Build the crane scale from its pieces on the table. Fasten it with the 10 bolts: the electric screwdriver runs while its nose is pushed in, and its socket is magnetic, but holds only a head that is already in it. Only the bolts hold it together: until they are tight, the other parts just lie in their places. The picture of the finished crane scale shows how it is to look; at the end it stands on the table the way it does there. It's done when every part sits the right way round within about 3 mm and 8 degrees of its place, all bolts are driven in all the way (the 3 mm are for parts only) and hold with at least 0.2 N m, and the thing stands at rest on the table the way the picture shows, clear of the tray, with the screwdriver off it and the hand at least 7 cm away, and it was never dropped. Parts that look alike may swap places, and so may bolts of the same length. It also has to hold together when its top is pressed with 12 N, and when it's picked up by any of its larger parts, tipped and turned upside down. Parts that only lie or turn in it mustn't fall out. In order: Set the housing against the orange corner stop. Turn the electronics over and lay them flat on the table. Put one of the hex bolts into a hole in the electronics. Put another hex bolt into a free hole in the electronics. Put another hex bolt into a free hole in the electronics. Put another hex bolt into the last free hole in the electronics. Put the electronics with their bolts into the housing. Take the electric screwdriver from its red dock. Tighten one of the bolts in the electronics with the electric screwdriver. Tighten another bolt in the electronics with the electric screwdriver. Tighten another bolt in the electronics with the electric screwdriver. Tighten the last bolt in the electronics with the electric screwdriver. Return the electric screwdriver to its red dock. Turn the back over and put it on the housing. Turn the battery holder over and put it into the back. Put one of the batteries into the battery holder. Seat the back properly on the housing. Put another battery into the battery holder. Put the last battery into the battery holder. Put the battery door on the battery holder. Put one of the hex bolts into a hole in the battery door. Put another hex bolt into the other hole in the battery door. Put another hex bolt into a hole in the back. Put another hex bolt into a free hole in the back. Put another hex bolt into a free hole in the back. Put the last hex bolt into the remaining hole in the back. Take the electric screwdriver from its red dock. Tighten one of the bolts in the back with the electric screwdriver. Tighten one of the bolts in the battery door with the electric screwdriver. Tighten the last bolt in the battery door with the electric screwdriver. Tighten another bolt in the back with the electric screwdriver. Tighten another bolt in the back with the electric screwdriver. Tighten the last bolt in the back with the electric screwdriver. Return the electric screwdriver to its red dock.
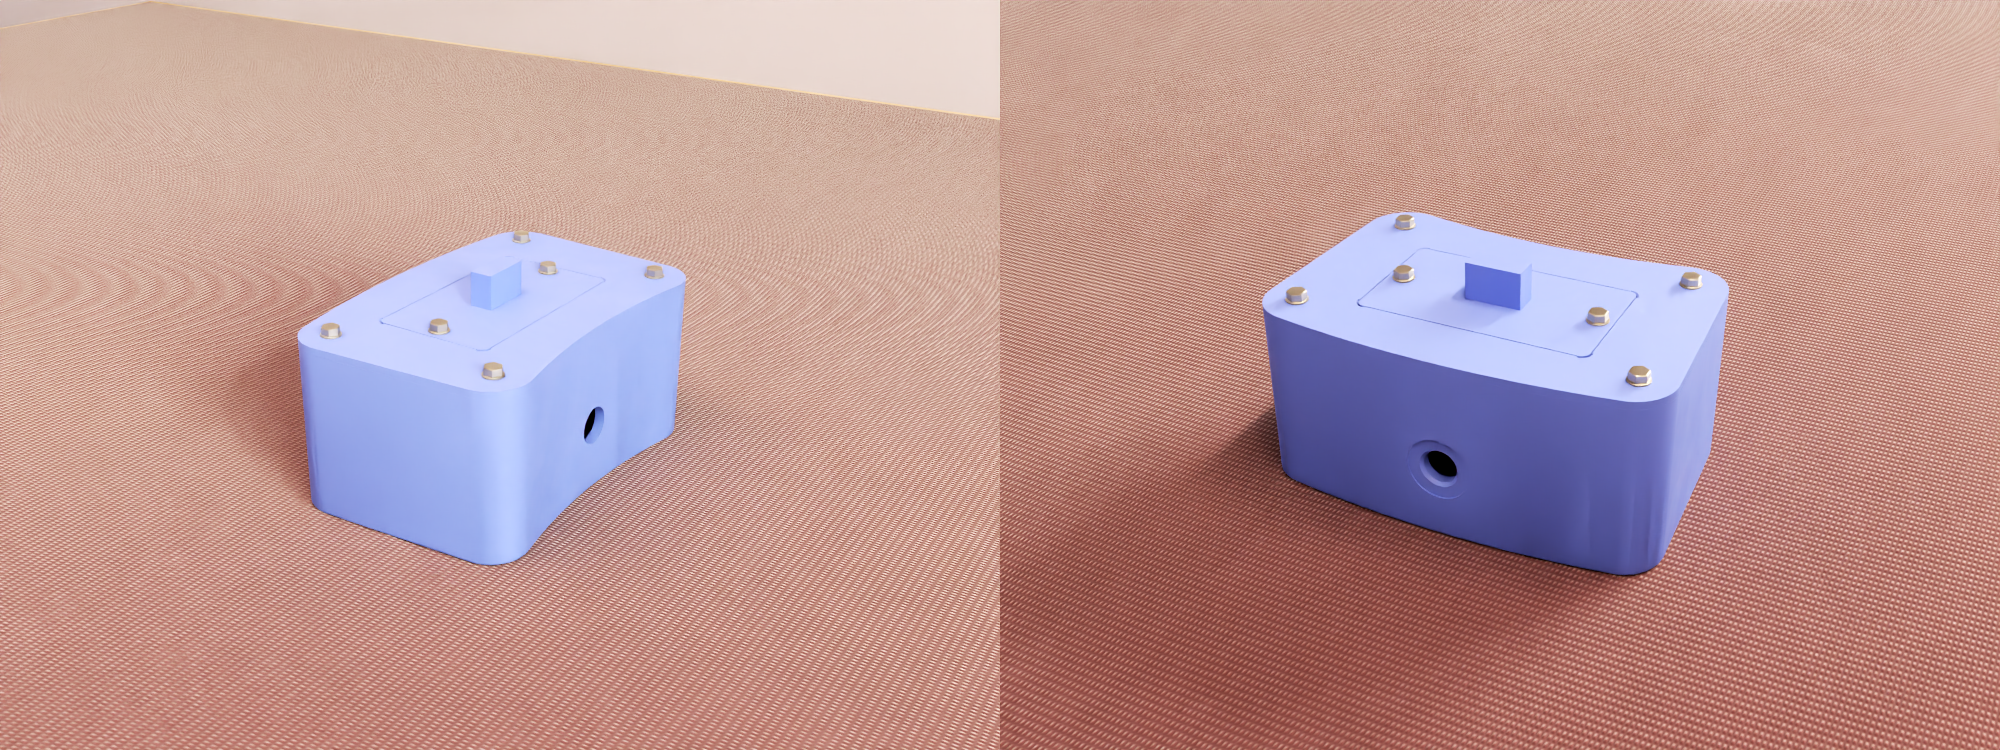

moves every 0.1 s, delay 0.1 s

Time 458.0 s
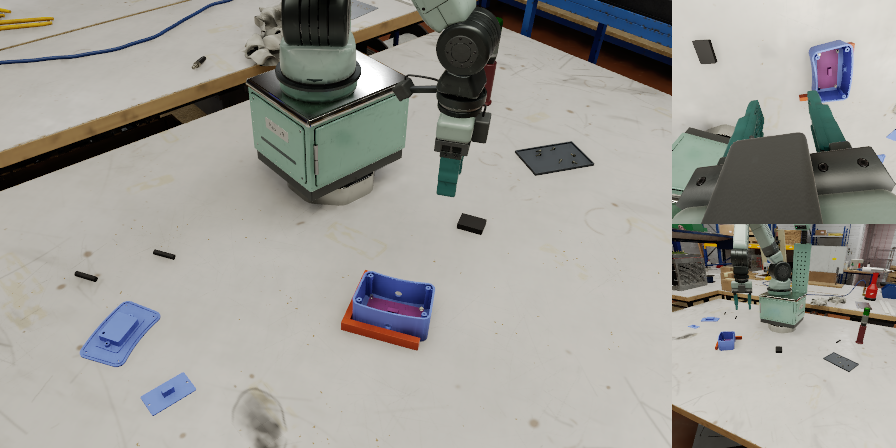C540 R542644452500600500471500404052e491526479

R530486544e514492519
R529487545
R527490546501500500500
R526491546
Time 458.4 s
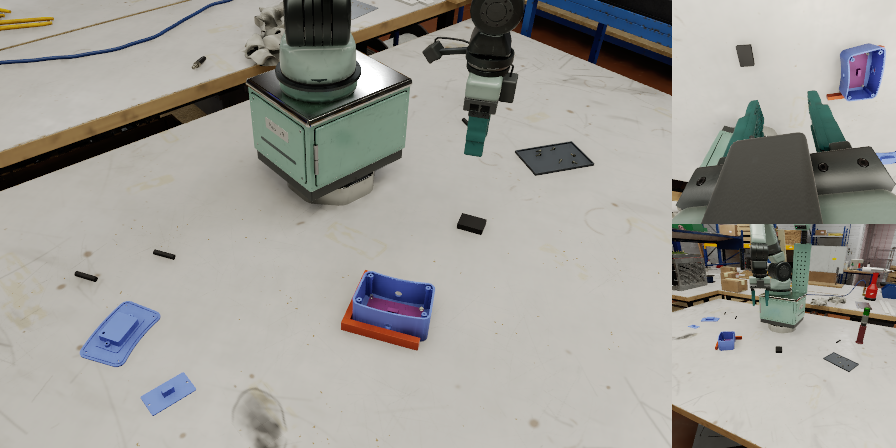C540 R554638470501600500470500405052e497522488

R527491547
R526492546
R524495545
R523498544500501500500
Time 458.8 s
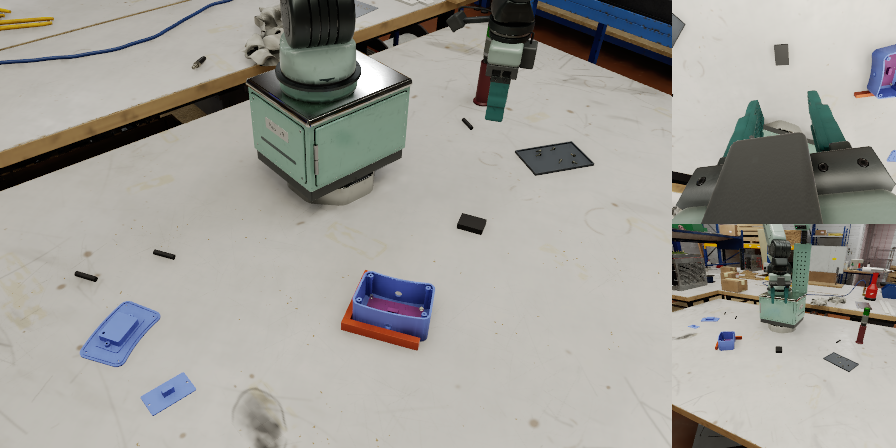C540 R565634489501600500470500405052e504521495

R524499544
R524499544
R524499547501500500500e525507502
R524499551
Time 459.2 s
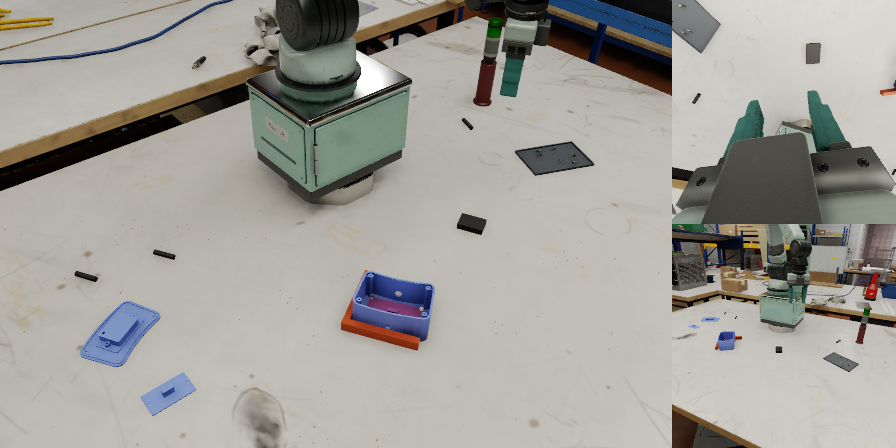C540 R575633508500600500469500405052e513522498

R523500552
R521501550
R518502548
R517501548
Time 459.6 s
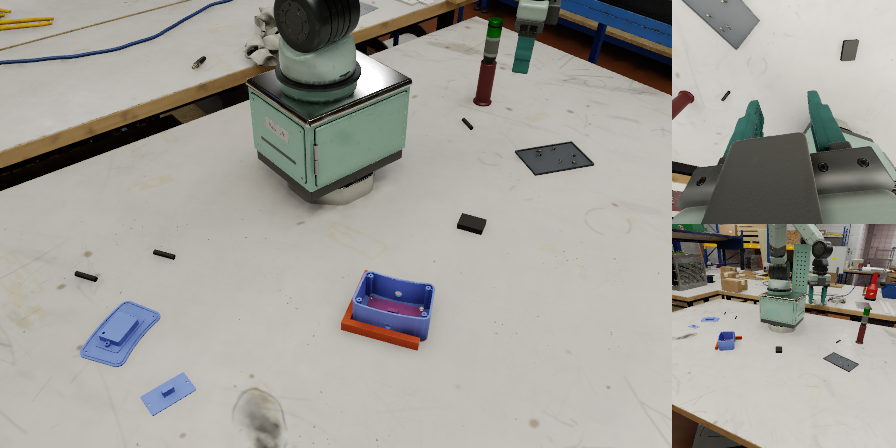C540 R585633530500600500469500405052e526526502

R516501547500501500500
R515501549
R515501551e527514519
R513501553
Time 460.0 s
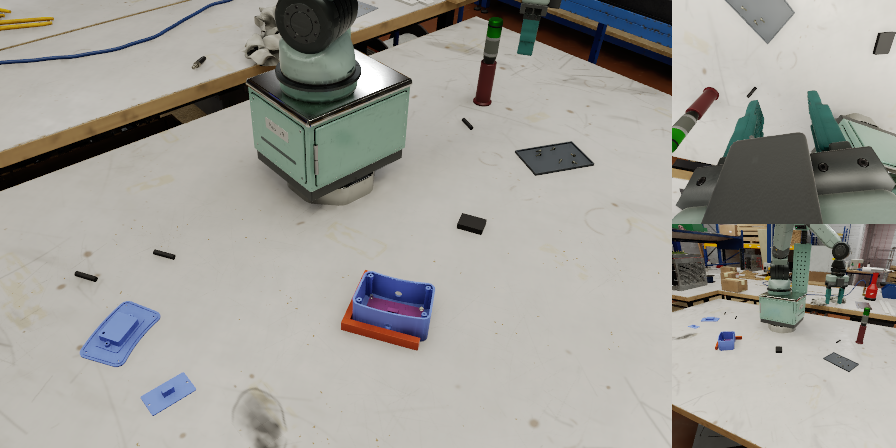C540 R592634551500600500468500405052e537530510

R509501551
R505502552
R503503554
R501504554501501499500
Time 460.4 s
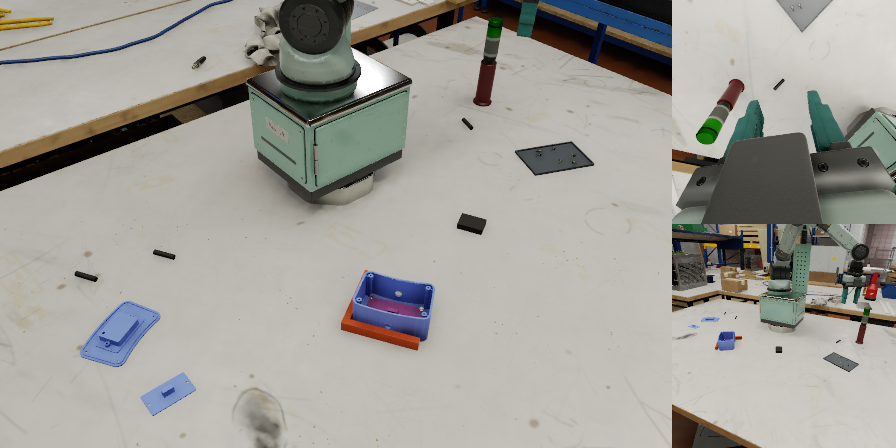C540 R596634573500600500468500405052e547536521

R500505555
R498507554
R494507552500500500500
R492508547e509518531
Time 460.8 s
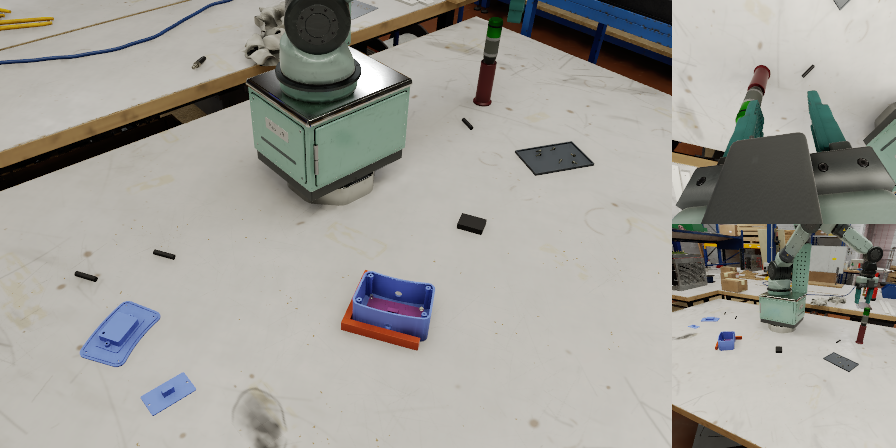C540 R596636596500600500467500406052e553543535

R493509538
R495510526
R497508515
R498506508
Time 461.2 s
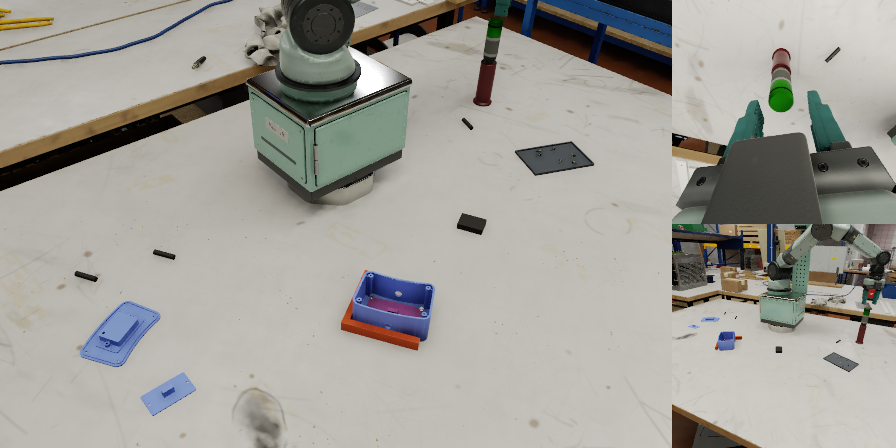C540 R593640612500600500467500406052e556549547

hold
hold
R500500500
hold
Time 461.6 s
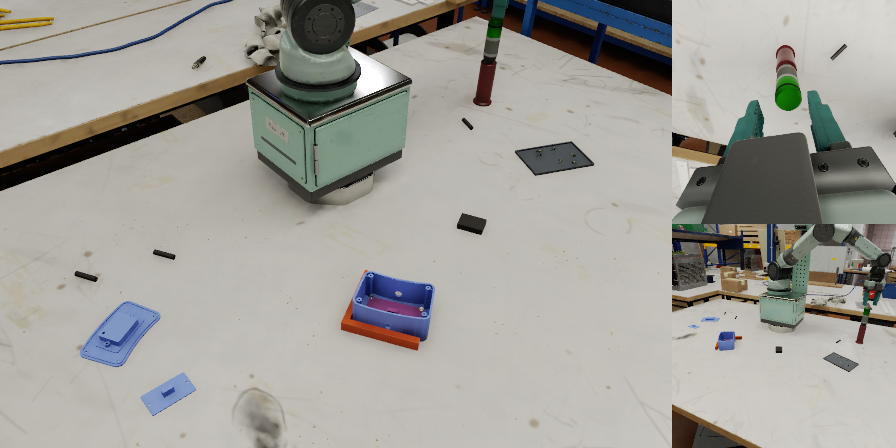C540 R592642614500600500467500406052e556550549

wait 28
R499502499
R497508498
R496516498
R497527499
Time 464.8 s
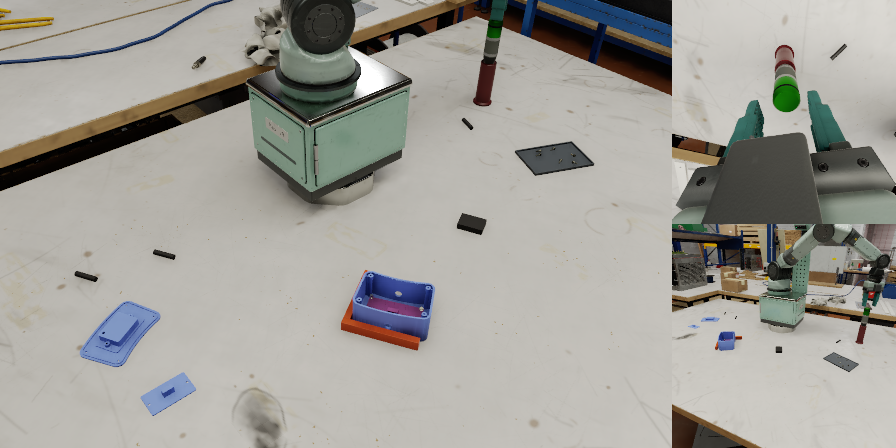C540 R592644614500600500467500406052e556550548

R499534499
R500537500
R500532500
R499527500
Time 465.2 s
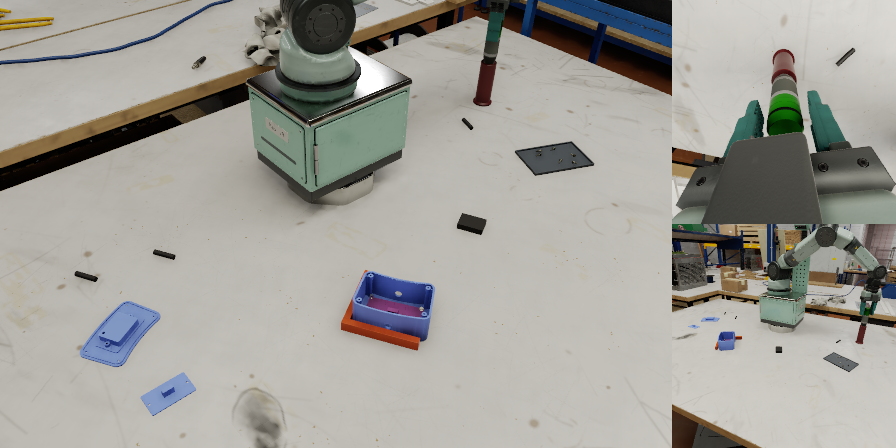C540 R591658614500600500467500406052e559555551

R499518499e506511501
R499512500
R500509500
R501506500
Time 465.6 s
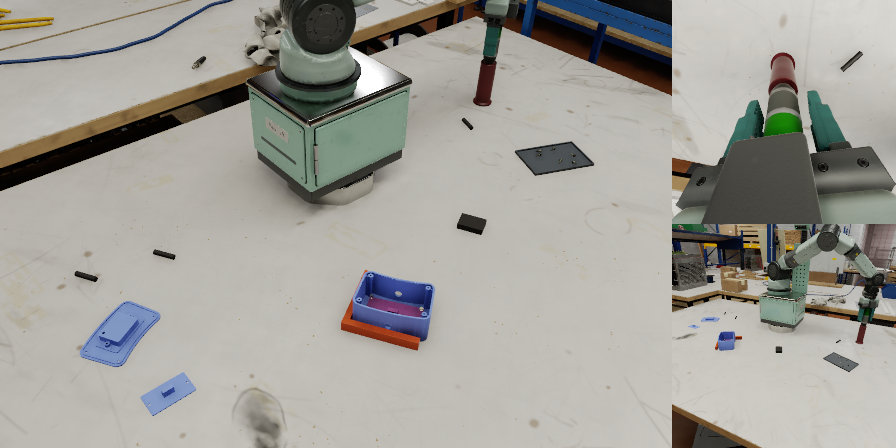C540 R591665613500600500467500406052e562560552

R500504500
hold
hold
R500500500500500500460
R500500500500500500460
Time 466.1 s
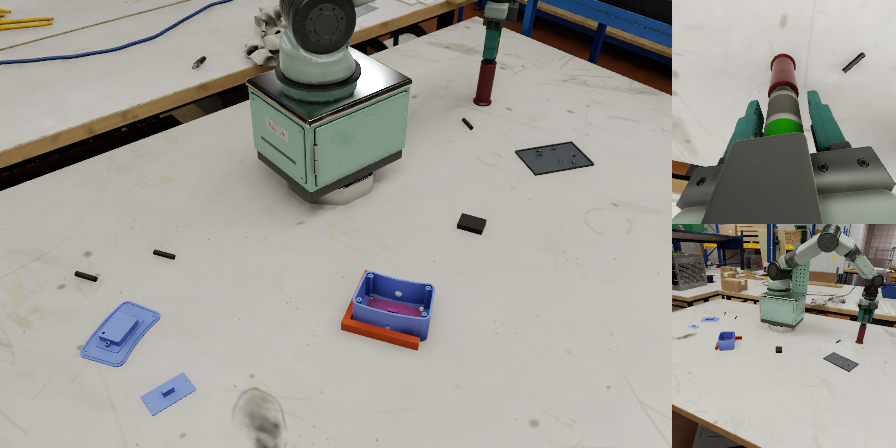C540 R591667613500600500467500406052e562561553

R500500500500500500460
R500500500500500500460
R500500500500500500465
hold
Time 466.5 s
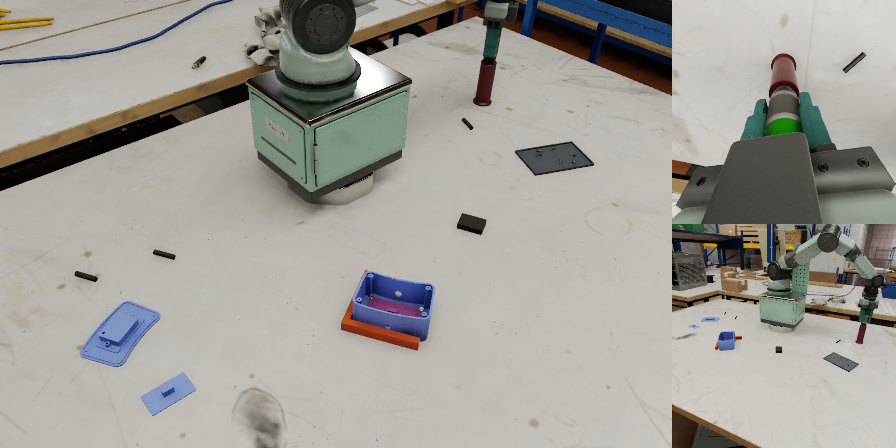C540 R591667614500600500467500406035e562561553

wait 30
R500499500
R500492499
R499482499
R500467500
R500456501
R501448500
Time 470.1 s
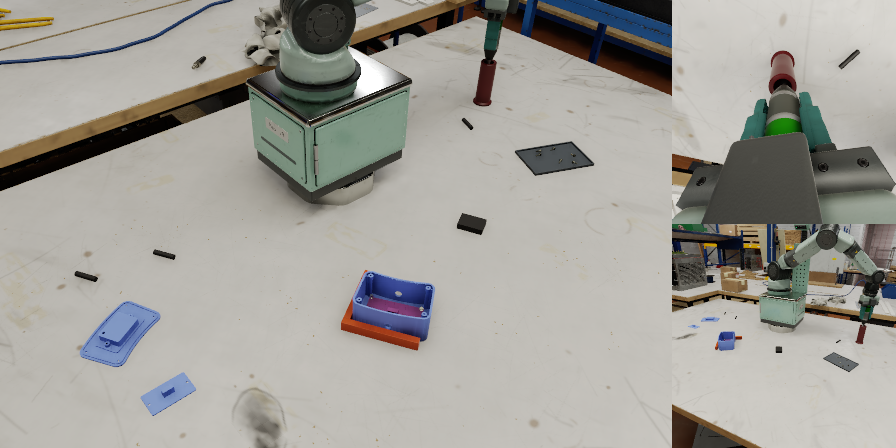C540 R591660613500600500467500406035e560557551

R500447499
R502455490
R505464479e492483478
R507480464
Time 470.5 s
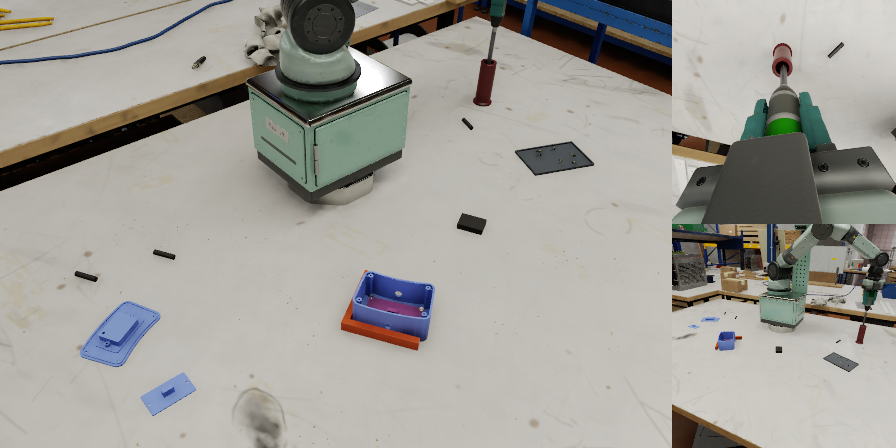C540 R591639612500600500467501405035e554547546

R508489451
R507495446500501501500
R504495445
R500496445500501500500
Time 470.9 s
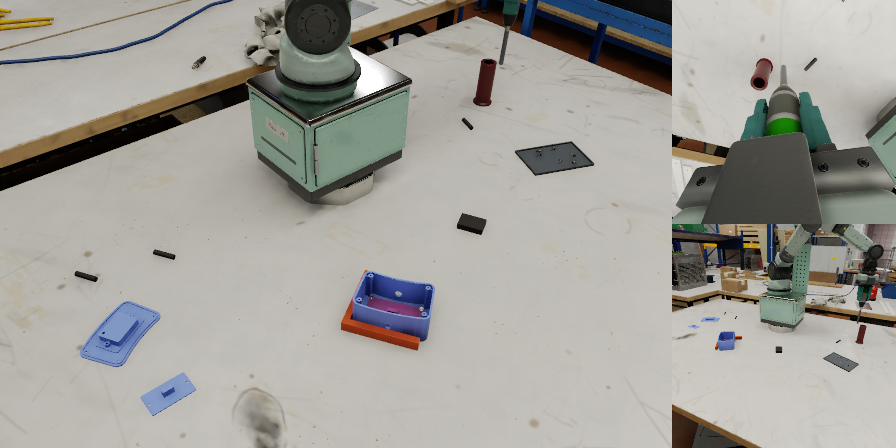C540 R594633593500600501467501406035e551540533

R497496443
R495497443499501500500
R492498445499502500500e479487471
R490499445
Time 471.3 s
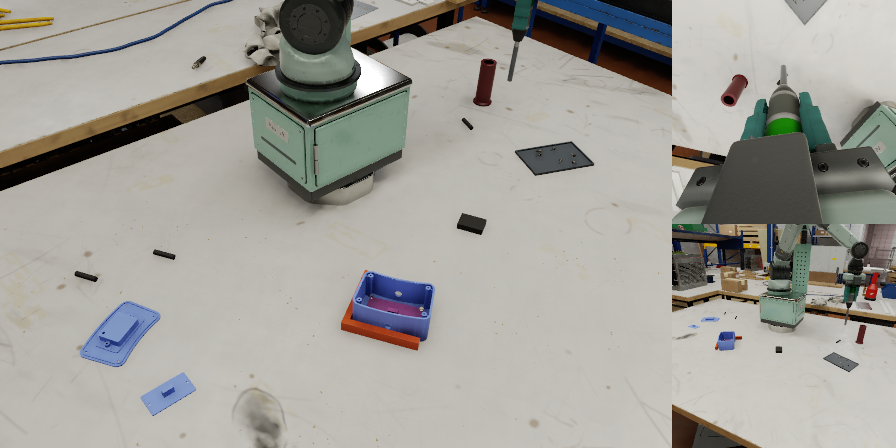C540 R593632570500600501466501406035e543533519

R489499447500501500500
R488500447500502501500
R488501448
R486501450499501500500
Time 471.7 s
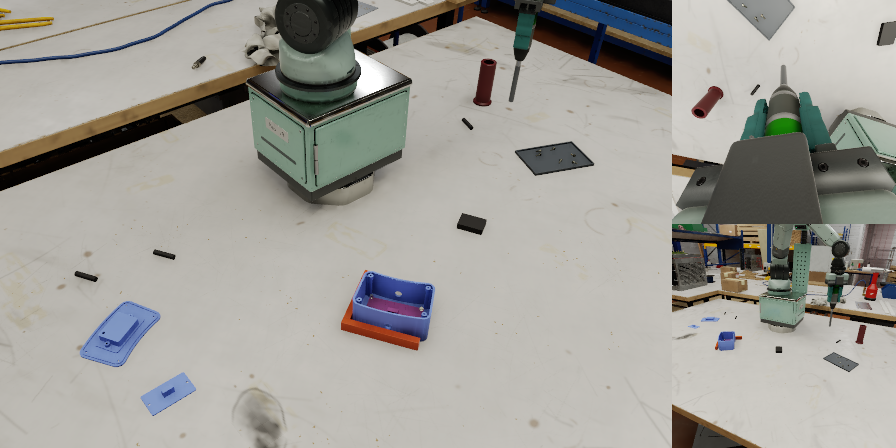C540 R589632547500600501463501407035e532528508

R484500448499501500500
R481500450499501500500
R478500450500502500500
R477500452e473493489
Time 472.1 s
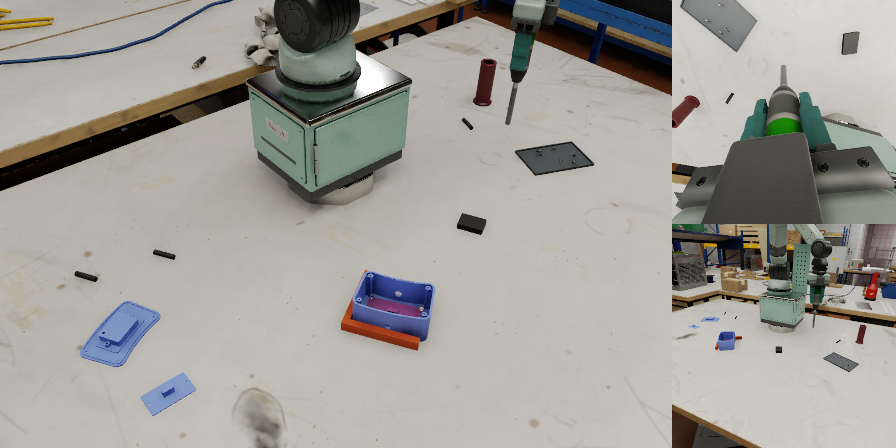C540 R582633525500600500462500408035e521524502

R477500451
R479500451499501500500
R480500451499502500500
R480501450
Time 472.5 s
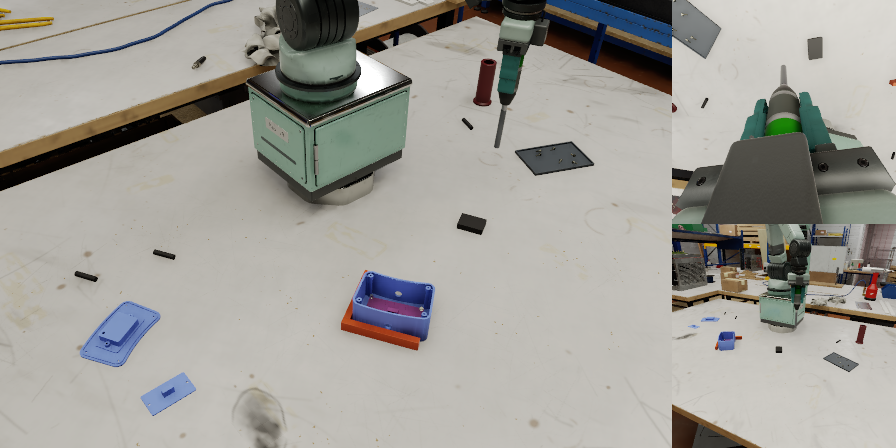C540 R572633504501600501460501408035e510521498

R479501449500502501500
R477501449
R477500450500501500500
R477501449499501500500e484504483
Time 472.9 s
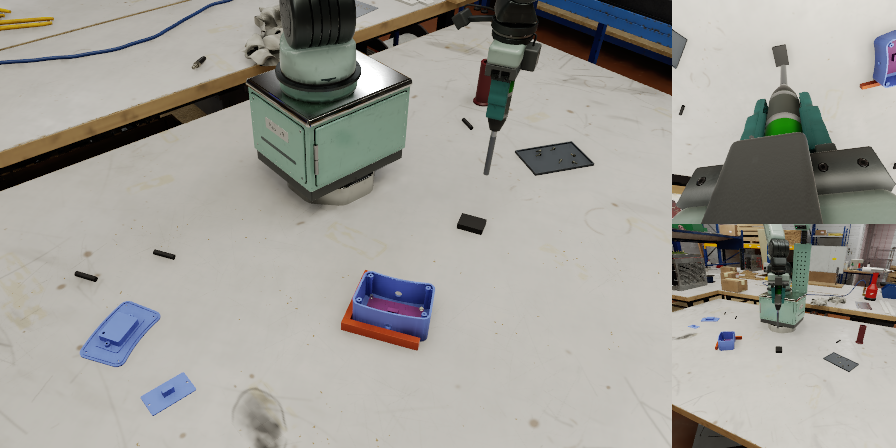C540 R563634483500600501458501409035e503521494

R479503451499502500500
R477505450
R473506449
R470506452500501500500
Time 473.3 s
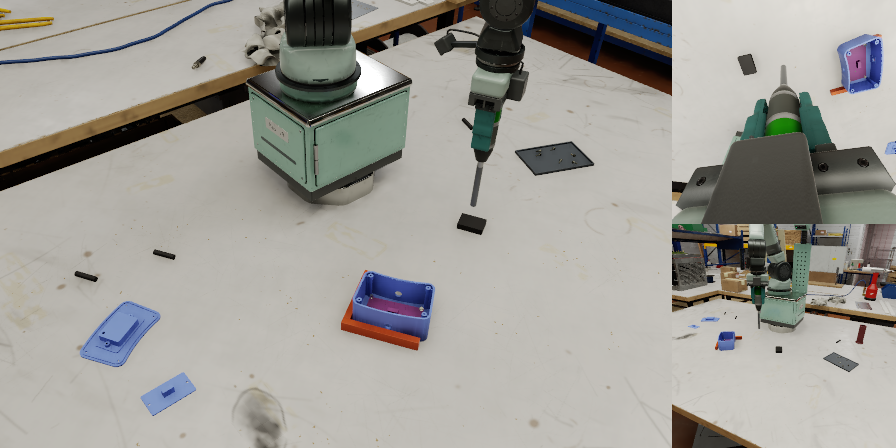C540 R554635461501600500456501410035e497523486

R469506455500502500500
R468508458
R469513462
R468520464499501500500
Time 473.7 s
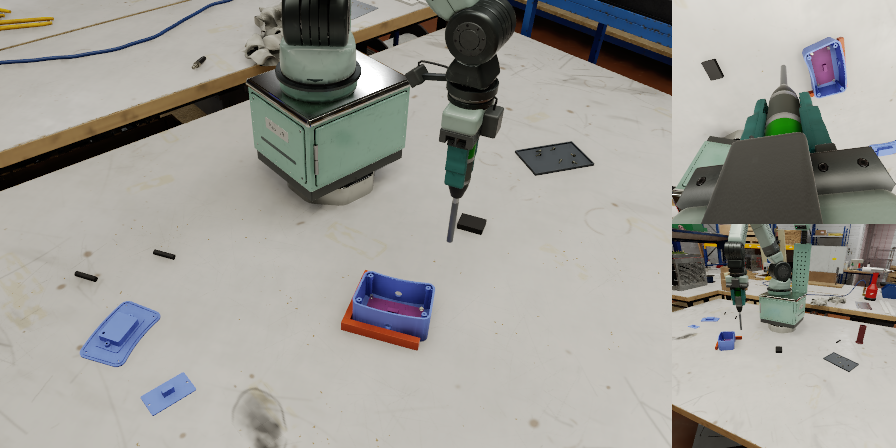C540 R541639442501600501454501411035e490527478

R470527468e486518474
R483533480
R496535490
R506528497
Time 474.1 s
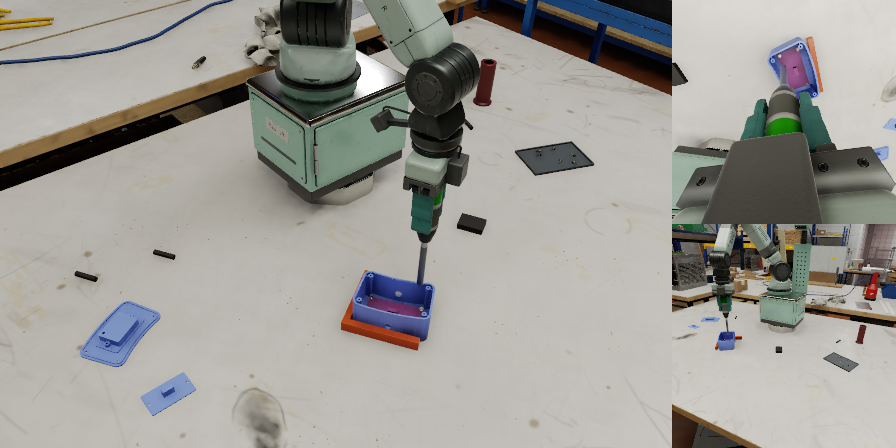C540 R529650429501600500453501411035e485534468

R507521499
R506514500
R504508501
R502504501
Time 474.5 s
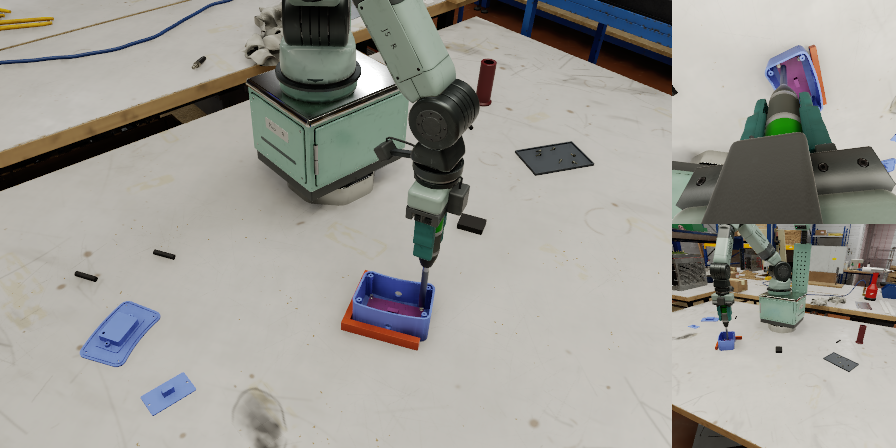C540 R531660428501600500454500411035e489539461

hold
hold
hold
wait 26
R500500503
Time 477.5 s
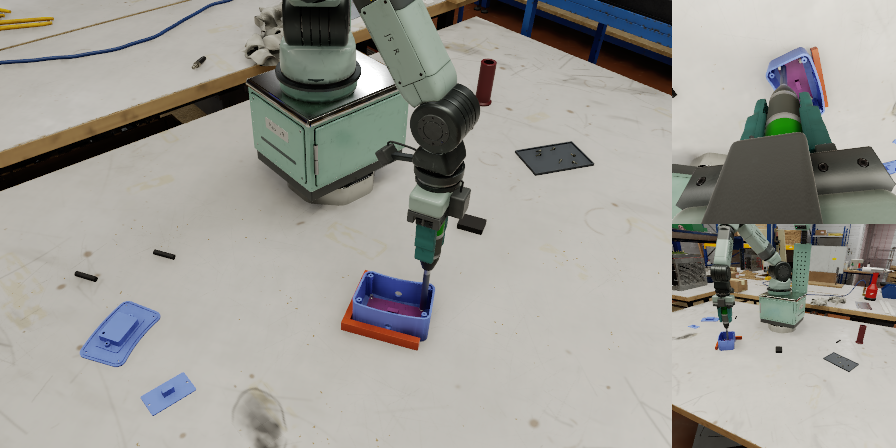C540 R532661428501600500454500411035e490540461

R500501507
R501503507
R501504505
R500504503
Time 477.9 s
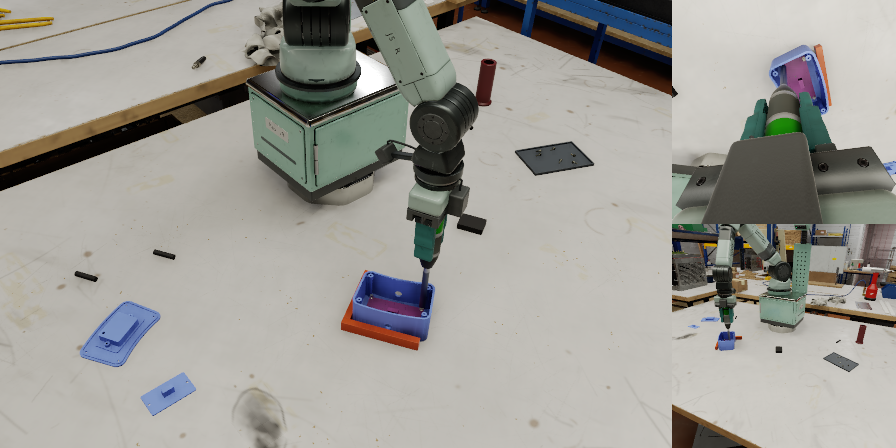C540 R532663431501600500454500411035e491539461

R500503501
R500503500
R500503500
R500504501
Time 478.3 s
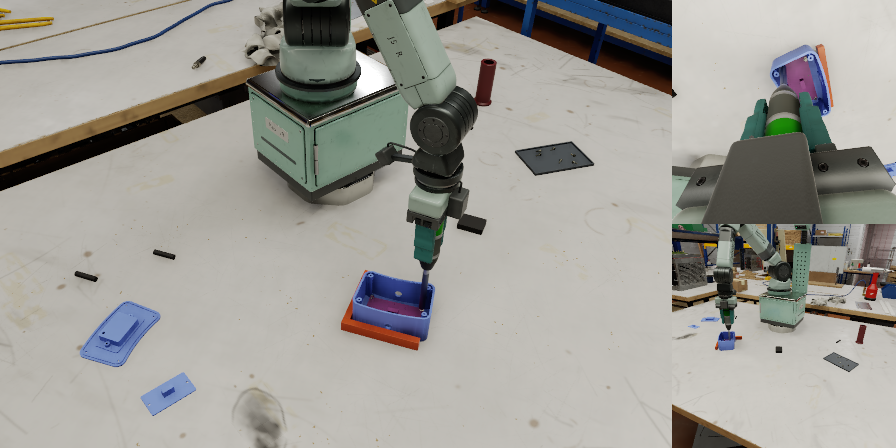C540 R532664431501600499454500411035e492540461

R500505501
R500505501
hold
hold
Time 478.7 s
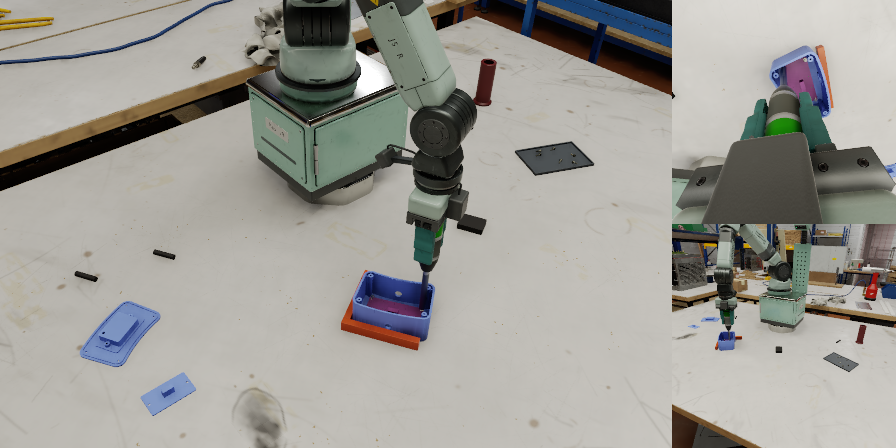C540 R532665431501600499453499411035e492540460

R500504501
hold
R500505502
hold
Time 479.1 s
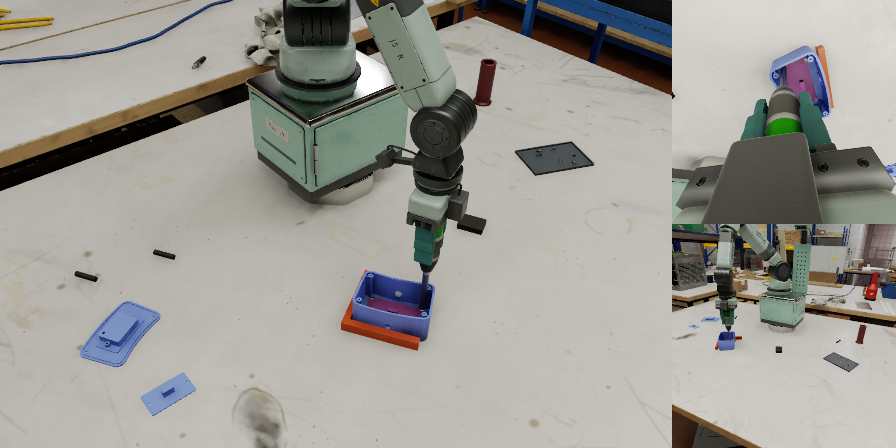C540 R532665431501600499453499411035e493540460

R500506502
hold
hold
hold
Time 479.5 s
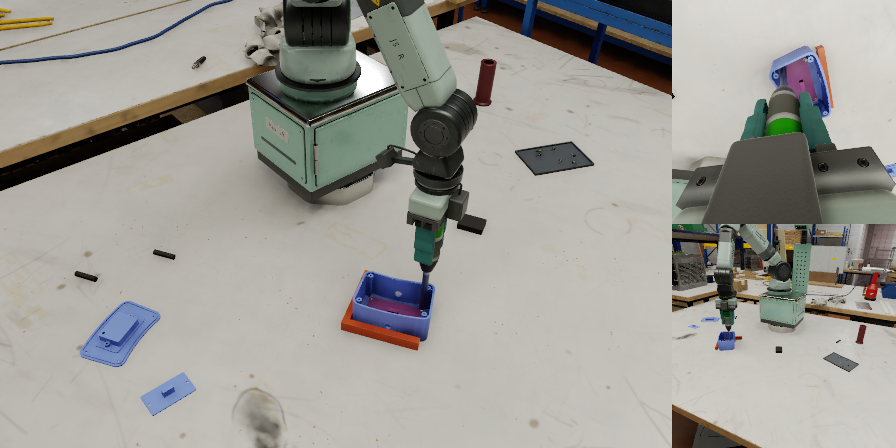C540 R532665431500600499454499411035e493540460

hold
hold
hold
hold
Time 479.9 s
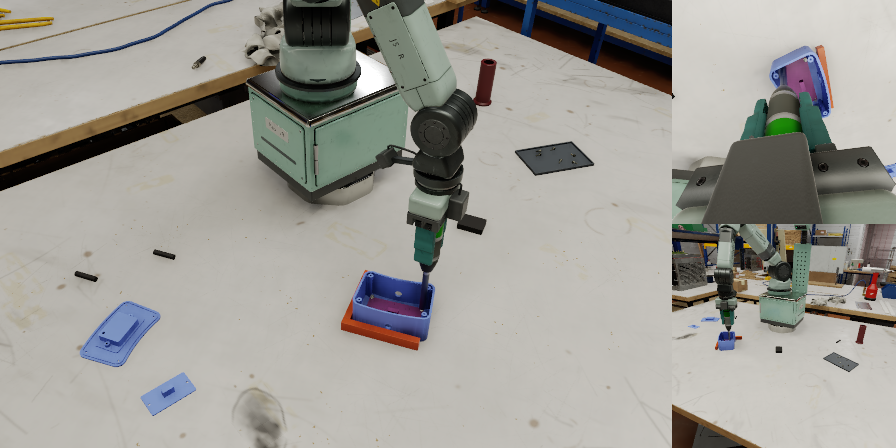C540 R532665431500600499454499411035e493540460

hold
R500503502
R500501502
R500500502
